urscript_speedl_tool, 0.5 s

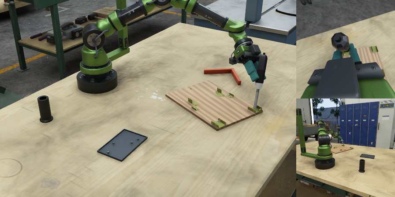R 384 619 1272, 25 56 -79, -82 -31 -48, 28. Camera 1503, -1 48 88, 100 2 0

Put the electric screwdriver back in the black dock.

speedl(in_tool([0.066, 0.100, -0.047, -0.11, -0.05, 0.17]), a=5)
rq_move(255)
